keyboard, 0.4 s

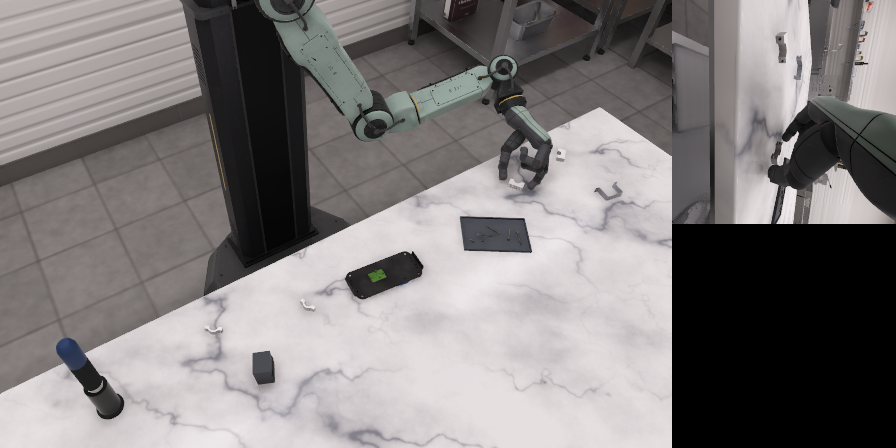R 444 978 972, -34 62 -71, 89 -2 -45, 30, tips 20 22 148, 20 90 150, 8 52 90, -13 49 79. Camera 996, 0 76 65, 100 0 0

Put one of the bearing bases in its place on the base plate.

> f2 x8 thumb -1 7 0 index 0 -6 -1
